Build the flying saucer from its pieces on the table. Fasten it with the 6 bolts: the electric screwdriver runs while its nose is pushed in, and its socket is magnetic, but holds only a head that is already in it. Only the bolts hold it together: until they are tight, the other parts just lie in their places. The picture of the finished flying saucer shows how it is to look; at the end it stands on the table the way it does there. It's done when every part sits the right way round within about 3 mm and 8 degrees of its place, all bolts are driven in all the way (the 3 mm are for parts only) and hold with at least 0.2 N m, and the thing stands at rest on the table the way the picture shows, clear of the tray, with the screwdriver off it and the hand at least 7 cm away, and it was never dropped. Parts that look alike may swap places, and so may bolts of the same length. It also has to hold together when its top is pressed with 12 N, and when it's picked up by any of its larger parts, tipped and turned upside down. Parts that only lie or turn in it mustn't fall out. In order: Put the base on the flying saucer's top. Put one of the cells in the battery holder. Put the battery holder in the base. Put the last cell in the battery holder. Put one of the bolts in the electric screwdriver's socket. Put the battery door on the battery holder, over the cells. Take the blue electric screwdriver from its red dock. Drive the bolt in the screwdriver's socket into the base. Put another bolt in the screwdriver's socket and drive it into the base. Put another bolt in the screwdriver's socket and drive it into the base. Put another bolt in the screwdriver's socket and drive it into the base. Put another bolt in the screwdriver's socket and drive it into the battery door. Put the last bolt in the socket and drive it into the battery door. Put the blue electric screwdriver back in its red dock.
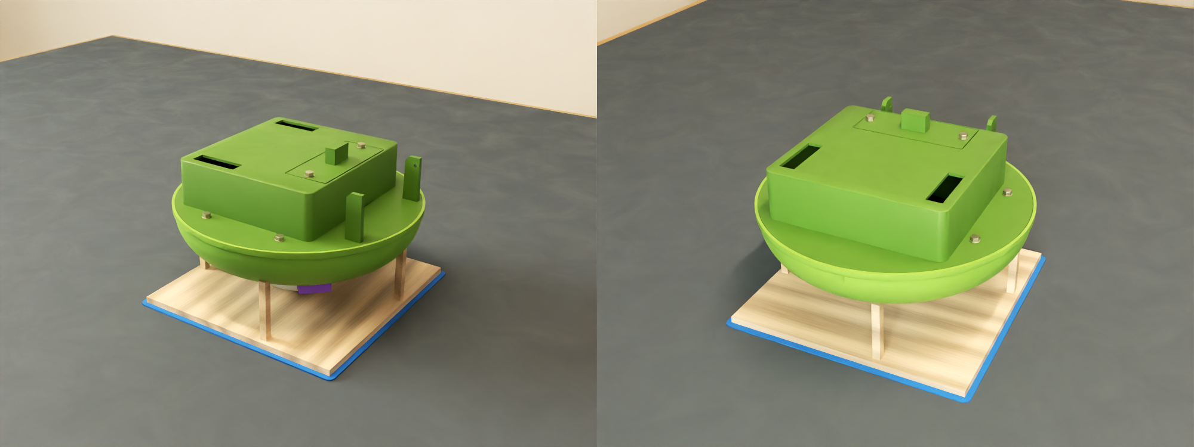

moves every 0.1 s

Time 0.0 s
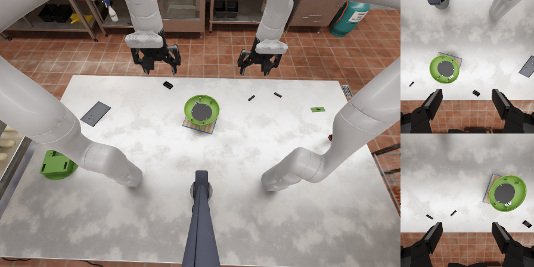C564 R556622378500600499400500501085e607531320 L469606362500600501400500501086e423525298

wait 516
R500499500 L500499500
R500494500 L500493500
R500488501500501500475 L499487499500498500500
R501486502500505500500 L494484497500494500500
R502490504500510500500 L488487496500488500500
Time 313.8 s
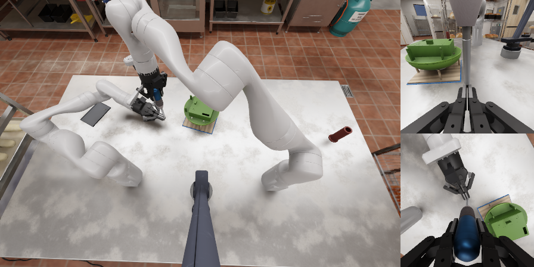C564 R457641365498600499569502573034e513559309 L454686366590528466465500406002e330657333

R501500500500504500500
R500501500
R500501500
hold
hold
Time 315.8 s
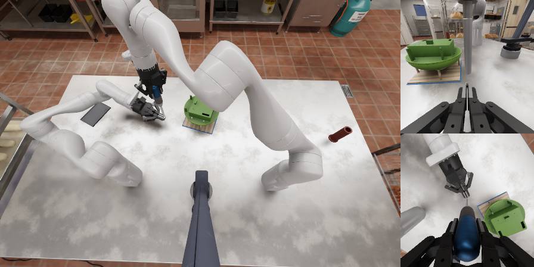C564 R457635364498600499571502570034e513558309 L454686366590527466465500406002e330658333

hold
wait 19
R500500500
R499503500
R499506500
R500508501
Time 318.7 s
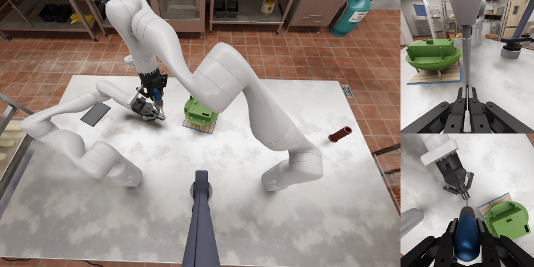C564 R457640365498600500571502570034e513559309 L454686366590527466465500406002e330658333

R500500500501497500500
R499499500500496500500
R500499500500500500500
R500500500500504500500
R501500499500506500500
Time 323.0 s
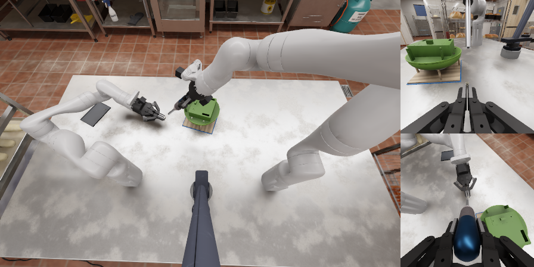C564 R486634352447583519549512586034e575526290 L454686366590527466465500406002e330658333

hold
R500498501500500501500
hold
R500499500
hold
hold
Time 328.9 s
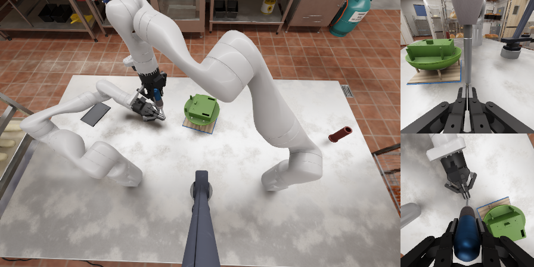C564 R457640364498600499564502577034e517556313 L454686366590527466465500406002e330658333

R500500500500499500500
R500500500500497500500
R500500500500496500500 L500499500
R500500500500500500500
R500500499500504500500 L500499500
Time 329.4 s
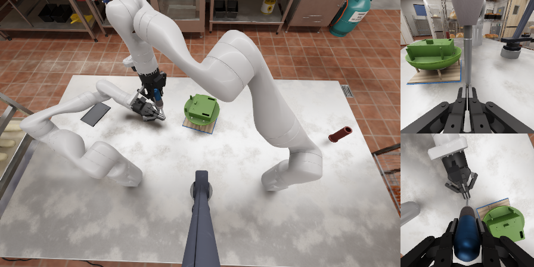C564 R457640364498600499562502578034e517556313 L454686366590528466465500406002e330657333

R501500499500507500500
R501500499500505500500
R501500500500500499500
R500501501500496499500
R499501501500494500500
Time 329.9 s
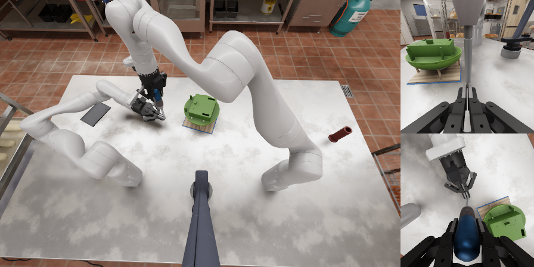C564 R457640364498600500564501577034e517556313 L454686366590528466465500406002e330657333

R500501500500494500500
R500500499500499500500
R501500499500504500500
hold
R500501500
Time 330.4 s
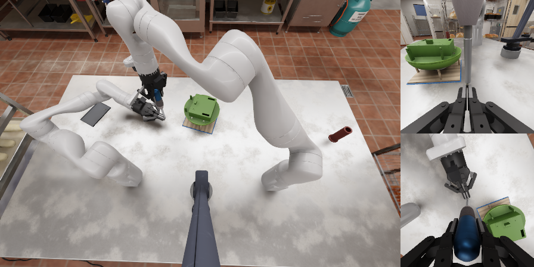C564 R457640364498600500564502577034e517556313 L454686366590528466465500406002e330657333

hold
hold
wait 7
R500499500
R500495500
R500492500
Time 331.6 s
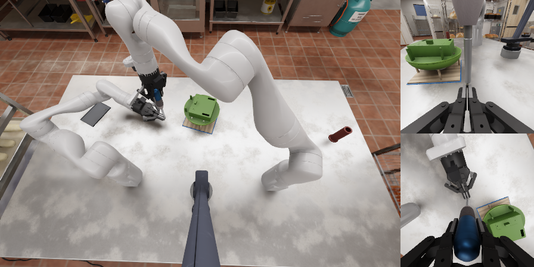C564 R457640364498600500564501577034e517556313 L454686366590527466465501406002e330657333

R500489500
R500488500
R499489500
R500493500 L500501500
R500496500
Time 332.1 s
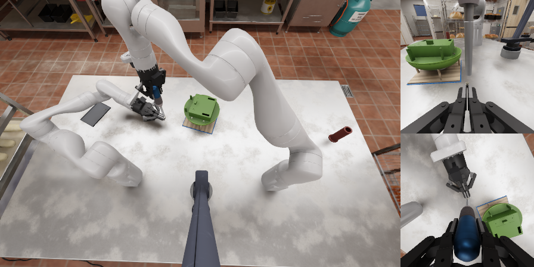C564 R457636364498600500564501577034e517556313 L454686366590527466465501406002e330658333

hold
hold
hold
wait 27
R500503501
R499506502
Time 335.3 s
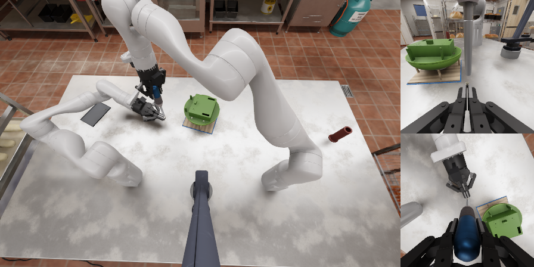C564 R457636364498600500564501577034e518556313 L454686366590527466465500406002e330658333

R500509502500499500500
R500508501
R500506501
R500504500
hold
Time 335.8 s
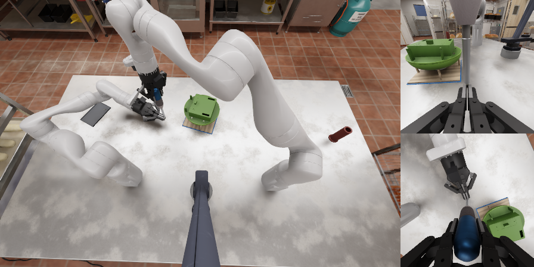C564 R457640365498600500563501578034e517556314 L454686366590527466465500406002e330658333

R501501500
R500499500500497500500 L500499500
R500500500500495500500
R500500500500499500500
R500499499500504500500
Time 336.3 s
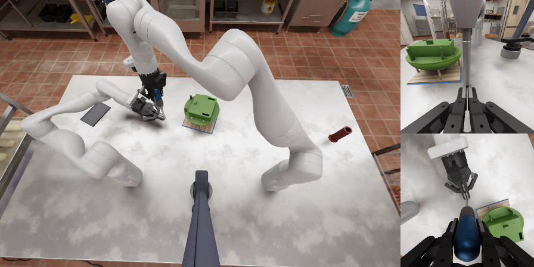C564 R457641365498600499561502579034e517556314 L454686366590527466465500406002e330657333

R501499499500507500500
R501499499500506500500
R501499500500501499500
R500499501500496499500
R500499501500494499500
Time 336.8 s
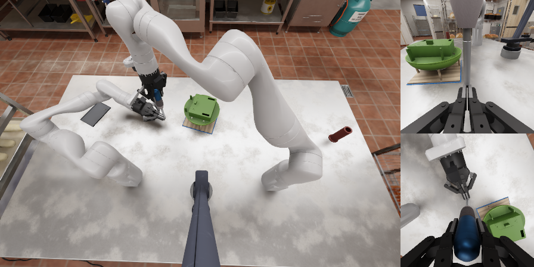C564 R457641364498600500564501577034e517556313 L454686366590527466465500406002e330657333

R500499500499494500500
R501499500500498500500
R501500500500503500500
R501500500500504499500
hold
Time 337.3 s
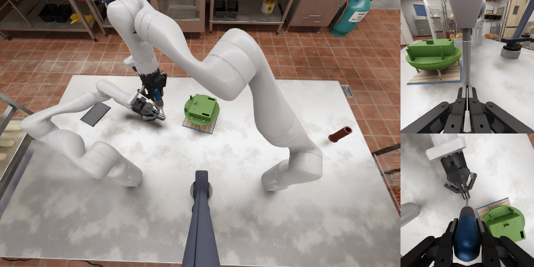C564 R457641365498600500563502578034e517556313 L454686366590527466465500406002e330657333

R500500500
Re497502497
hold
hold
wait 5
L500500500500500500514
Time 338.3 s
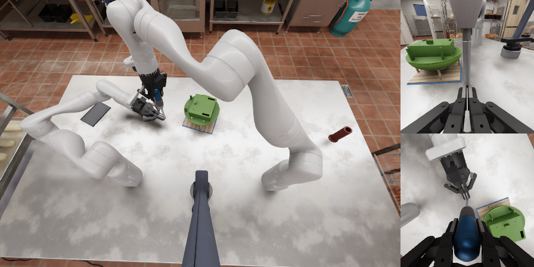C564 R457641365498600500563502578034e517556313 L454686366590527466465500406002e330657333

L500500500500500500505
hold
hold
hold
hold
hold
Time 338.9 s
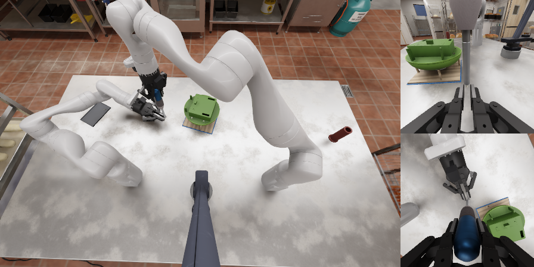C564 R457641365499600500563501578034e517557313 L454686366590527466465500406011e330657333

hold
hold
hold
hold
hold
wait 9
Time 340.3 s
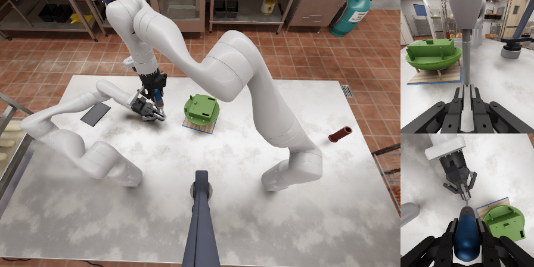C564 R457641365499600500563501578034e517557313 L454686366590527466465500406011e330657333

hold
hold
hold
hold
hold
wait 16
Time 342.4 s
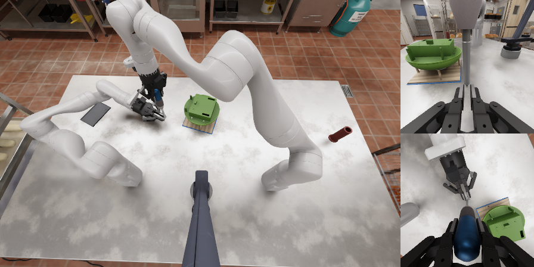C564 R457641365499600500563501578034e517557313 L454686366590527466465500406011e330657333

hold
hold
hold
hold
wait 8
R500496500 L497500501
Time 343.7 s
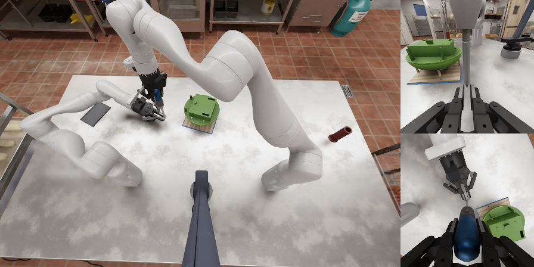C564 R457641365499600500563501578034e517557313 L454686366590527466465500406011e330657333

R500491500 L492498503
R501483500 L485494506499499500503
R505474501 L478488507497499502500
R511469502500499501500 L474482506494497506500
R522469503500497501500 L474472502489494511500
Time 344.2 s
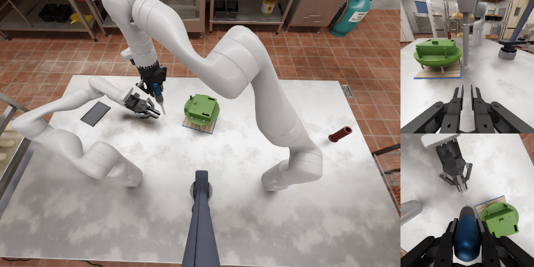C564 R459631365498600500562501578034e520554314 L445681368590529467467495406014e327650331

R531472504500497500500e521481494 L476465498485492515500
R533475505500497500500 L479461494482491518500
R532478505500497500500 L481459492481490519500e498422487
R535483505500496499500 L481456491480488520500
R539487506500496499500 L479454491479487520500
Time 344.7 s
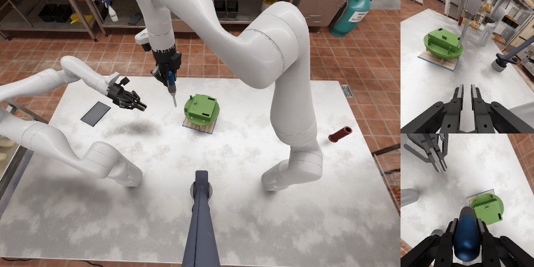C564 R476620368498600500557501582034e531544311 L433660365583547471493457410014e324611323

R542493507500497500500 L479453491479485520500
R542499508500497500500 L479453492481483520500
R533507507500497500500 L478455492481482520500
R520512504 L475460492481482520500e536433470
R509516501500499499500 L469470497482481519500
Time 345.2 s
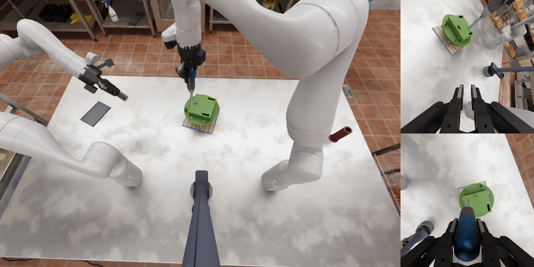C564 R493620371497600500553502585034e543537310 L423639360572564474534435432014e340568307

R503513500 L463481502483480519500
R501507499 L455491507484478519500
R500502500 L450497511485477519500
L447500513486476518500e519483500
L448502513488476518500
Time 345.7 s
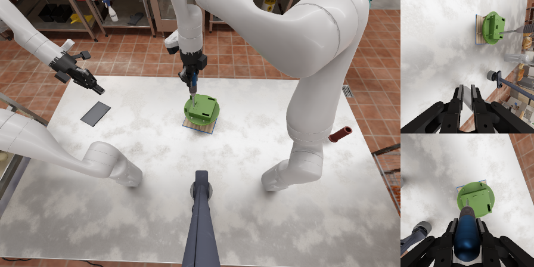C564 R495625371498600500552501585034e543537309 L401631362557580479576440475014e355550302

L451508513489475518500
L458516515490474518500
L467528516491472517500
L476538516493472516500e511494511
L481544516494473516500
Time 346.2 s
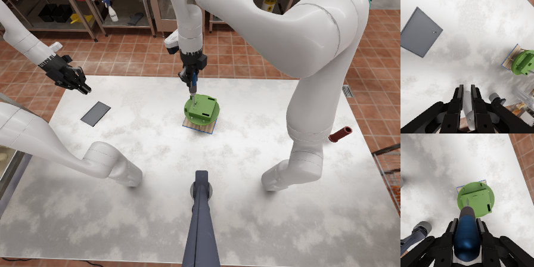C564 R495625371498600500552501585034e543537309 L379641370538592487589468532014e362545306

L484545517495474516500e517492521
L484545517497474515500e526490526
L484545517498473514500e529490530
L484545517499472514500e529493533
L485545518501473513500e528497535
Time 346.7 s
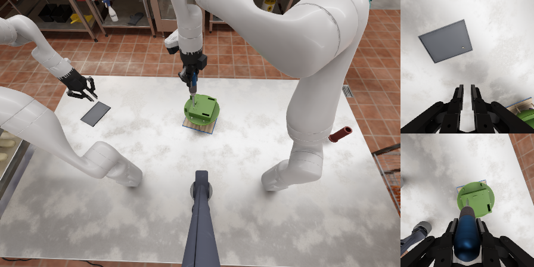C564 R495625371498600500553501585034e543537309 L371664378519598493567492574014e373542321

L486545518502474513500e529500539
L487546517501474512500e529505544
L490544514501478511500e525510543
L492540508501485508500
L495534504501493505500
